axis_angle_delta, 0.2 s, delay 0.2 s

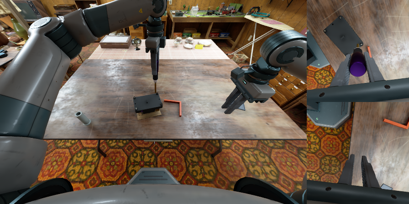R 404 -333 1009, -1 1 -100, 100 -1 -1, 19. L 614 -13 1072, 0 -2 -100, 96 -26 0, 34. Base. Head 0 50. Camera 133 -3 1383, 64 0 -77, 0 -100 0

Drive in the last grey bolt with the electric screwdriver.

right position: 0.0 0.1 0.0; rotation: -0.81 0.04 -0.59 0.1
left position: -4.6 7.8 2.6; rotation: -0.96 0.28 0.00 5.7; gripper: 0.1
base: 0.0 0.0 0.0
head: 0.0 0.1
